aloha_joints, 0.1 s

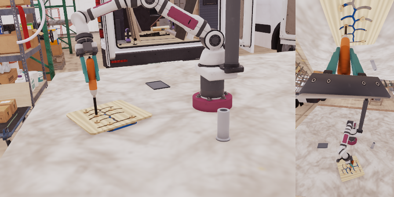R joints 6 50 58 -7 98 -145, 498 42 183, -10 40 -91, -97 -24 0, 31. Camera 439 1155 443, -13 -94 -31, -99 15 -6
[0.108, 0.871, 1.007, -0.117, 1.714, -2.536, 0.39]

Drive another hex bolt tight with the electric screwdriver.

[0.108, 0.873, 1.015, -0.112, 1.702, -2.535, 0.00]
